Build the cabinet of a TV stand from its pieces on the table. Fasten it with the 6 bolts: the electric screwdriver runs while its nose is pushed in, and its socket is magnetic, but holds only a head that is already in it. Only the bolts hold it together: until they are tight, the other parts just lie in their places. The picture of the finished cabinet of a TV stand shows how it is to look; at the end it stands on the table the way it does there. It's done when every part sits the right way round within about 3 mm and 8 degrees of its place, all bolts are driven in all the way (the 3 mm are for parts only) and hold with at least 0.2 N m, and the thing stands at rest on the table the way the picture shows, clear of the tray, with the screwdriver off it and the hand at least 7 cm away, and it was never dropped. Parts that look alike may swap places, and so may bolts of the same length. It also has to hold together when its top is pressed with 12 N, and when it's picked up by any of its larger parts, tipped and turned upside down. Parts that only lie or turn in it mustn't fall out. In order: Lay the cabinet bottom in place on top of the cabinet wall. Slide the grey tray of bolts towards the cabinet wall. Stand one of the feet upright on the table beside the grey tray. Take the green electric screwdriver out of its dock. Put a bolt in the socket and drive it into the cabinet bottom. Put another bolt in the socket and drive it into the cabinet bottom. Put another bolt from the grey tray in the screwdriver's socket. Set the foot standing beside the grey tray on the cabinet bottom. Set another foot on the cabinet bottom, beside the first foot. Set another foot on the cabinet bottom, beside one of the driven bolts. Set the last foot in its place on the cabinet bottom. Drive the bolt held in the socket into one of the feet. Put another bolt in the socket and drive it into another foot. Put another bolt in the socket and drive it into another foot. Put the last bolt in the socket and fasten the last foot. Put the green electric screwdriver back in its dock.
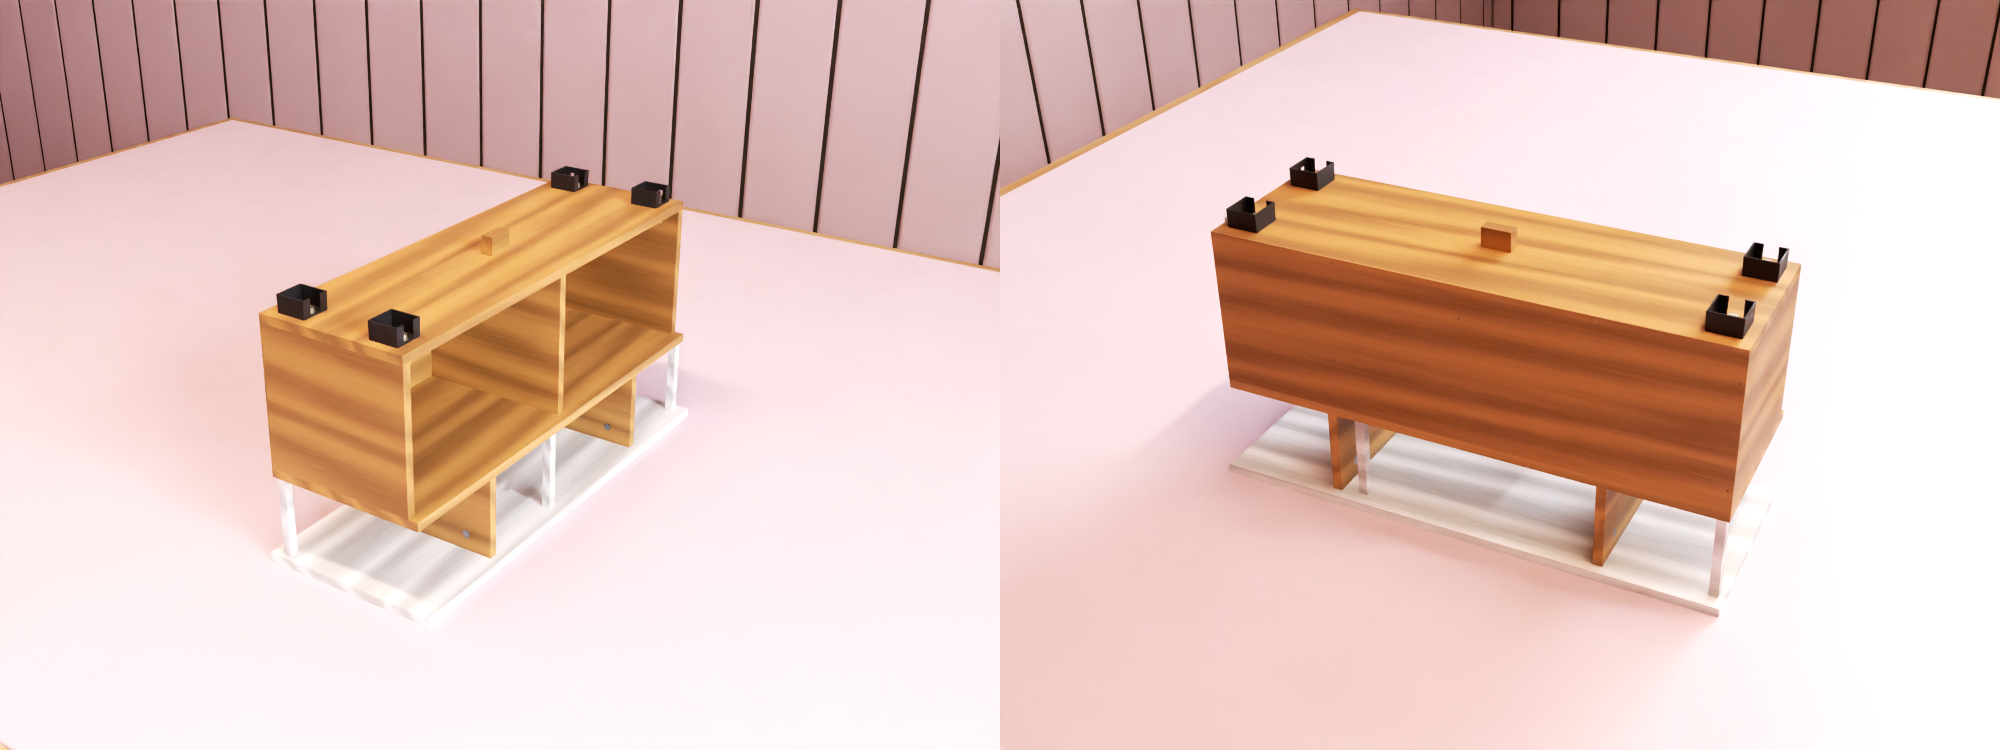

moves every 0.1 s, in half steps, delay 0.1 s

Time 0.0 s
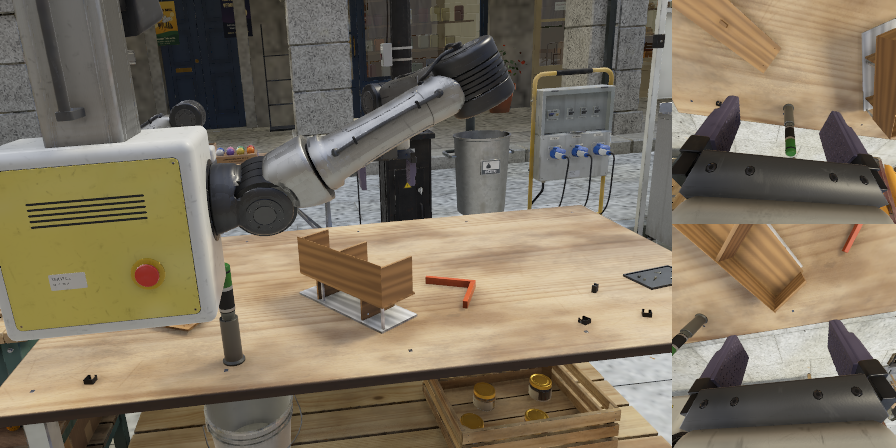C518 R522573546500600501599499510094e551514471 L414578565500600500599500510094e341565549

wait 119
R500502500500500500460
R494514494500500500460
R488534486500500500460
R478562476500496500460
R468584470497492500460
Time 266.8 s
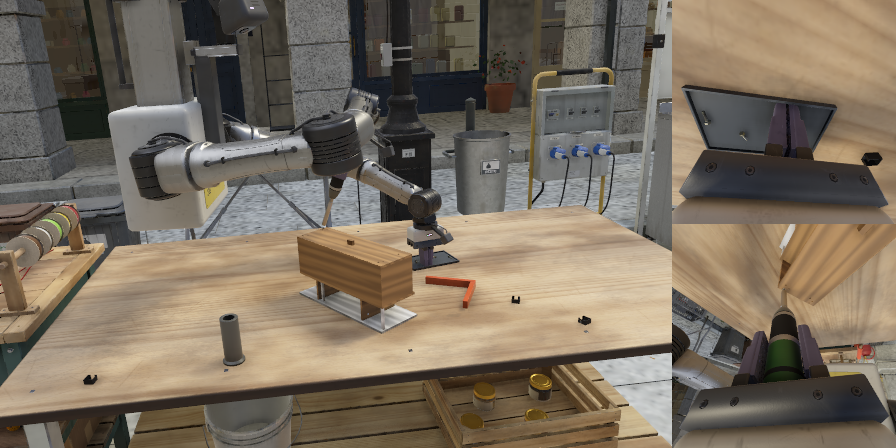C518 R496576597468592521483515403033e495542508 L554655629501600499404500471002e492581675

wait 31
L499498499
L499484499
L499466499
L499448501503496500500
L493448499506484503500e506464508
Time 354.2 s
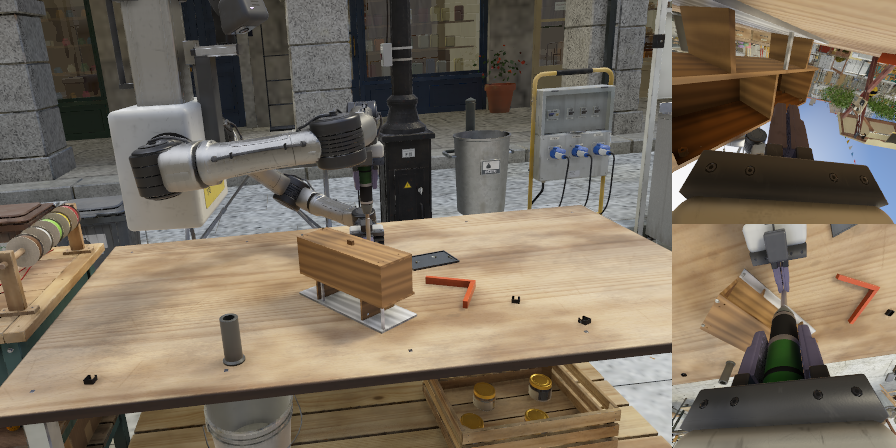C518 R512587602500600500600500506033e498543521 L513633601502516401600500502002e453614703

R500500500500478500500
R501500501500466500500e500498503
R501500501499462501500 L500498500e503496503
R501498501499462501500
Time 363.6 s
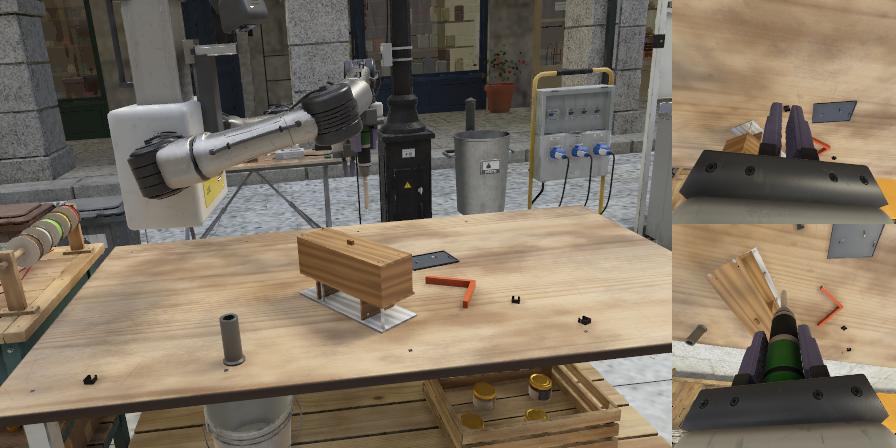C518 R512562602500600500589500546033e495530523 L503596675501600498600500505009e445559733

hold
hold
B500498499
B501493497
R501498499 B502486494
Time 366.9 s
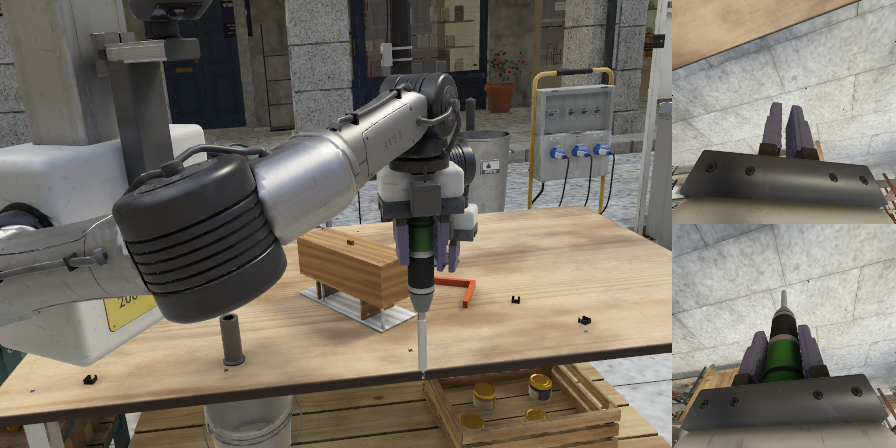C518 R522562409500600500600500505033e474530345 L543597480499600498593500463009e515559557

hold
hold
hold
hold
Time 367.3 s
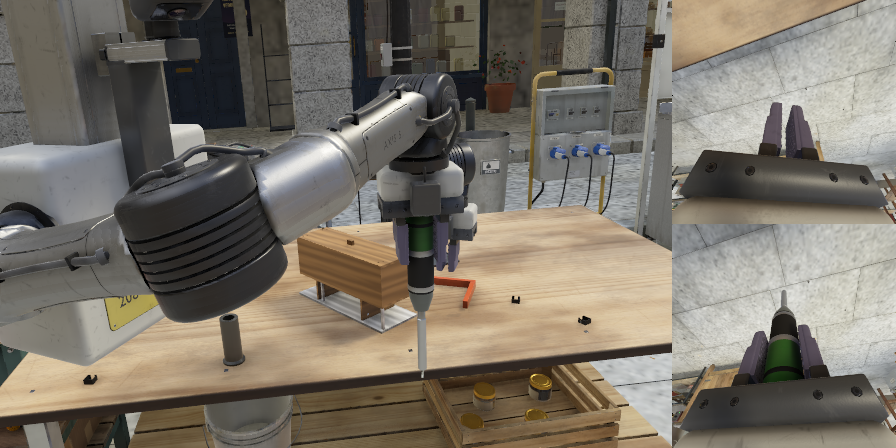C518 R522562410500600500600500505033e474530345 L544596481499600498593500463009e515559557

hold
hold
hold
hold
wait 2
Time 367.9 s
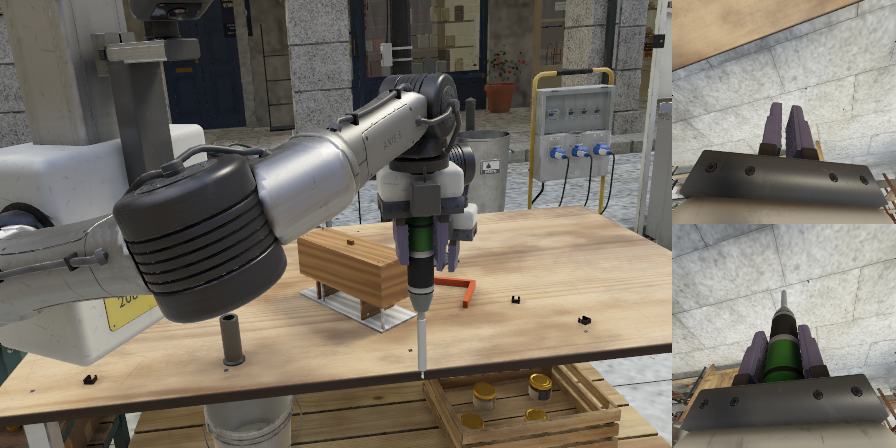C518 R522562410500600500600500505033e474530345 L544596480499600498593500463009e515559557

hold
L499498507500500500523
L498494526
L498488551
L499486582503502500500
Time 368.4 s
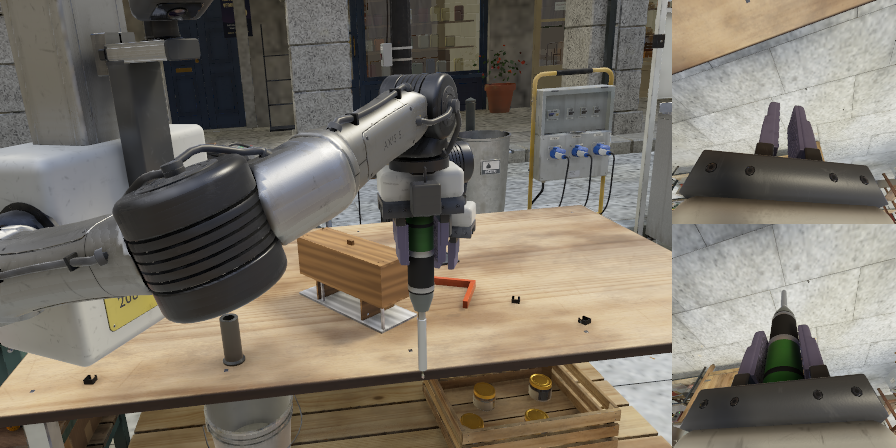C518 R522562410500600500600500505033e474530345 L543596484499600498593500463018e514558559

L501486603504504498500
L502488613506506497500
L505492616506506497500
L505500616506506497500
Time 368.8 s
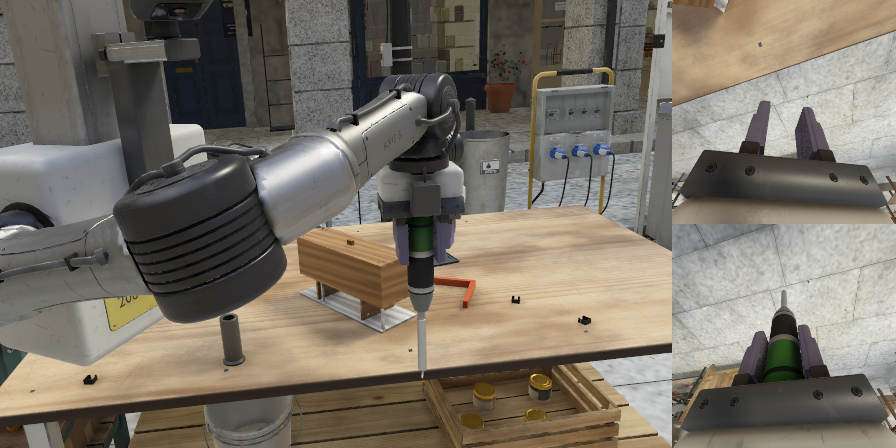C518 R522562410500600500600500505033e474530345 L543593505501600501592500460032e500555571

L504506617506504497500
L503510616507506498500
L503514616508506497500
L501518615507506496500e430488530
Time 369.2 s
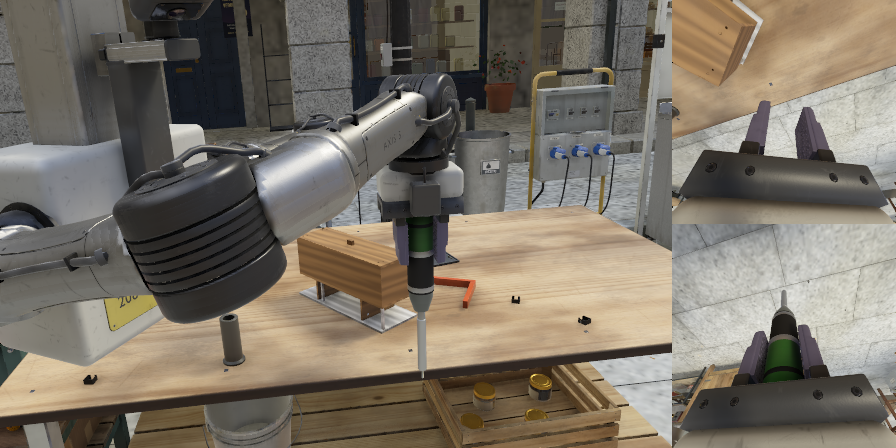C518 R522562410500600500600500505033e474530345 L543594529502600505590500456032e483551581

L498520615507506496500
L498524612506506497500
L498530612506506497500
L497534610507506496500
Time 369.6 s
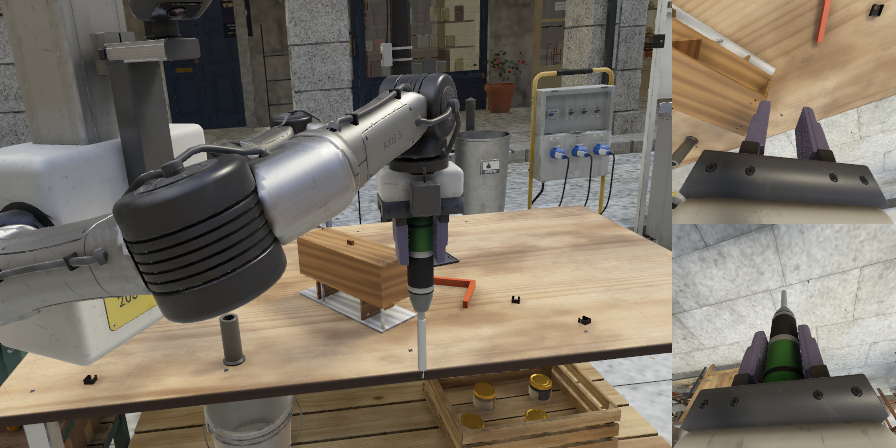C518 R522562410500600500600500505033e474530345 L543599553505599509588500452032e469548586

L492538609507506496500
L491542608507506496500e461494507
L492544606507506496500
L491548602507506496500
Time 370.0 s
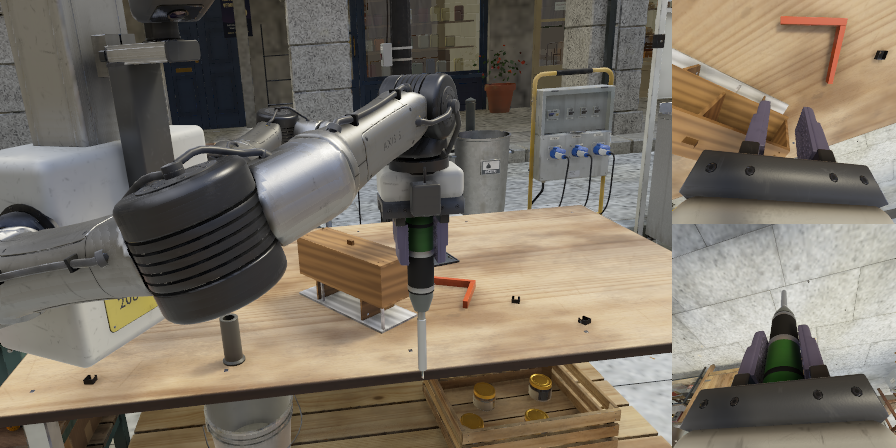C518 R522563410500600500600500505033e474530345 L541608576508599513585500448032e459545588

L489550601506504497500
L489554601506504497500
L489556598506506494500e493510502
L487560595506506494500
